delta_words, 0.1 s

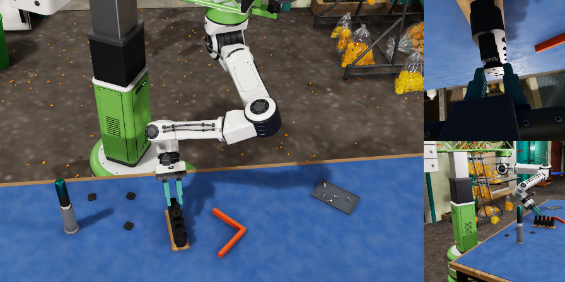R -65 1176 967, 16 69 -70, 98 -1 21, 27. Base. Camera 1275, 3 68 73, 100 -5 0

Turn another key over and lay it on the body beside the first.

R left 1 up 1 tipnear 3 tipright 2 close 9 B500500500
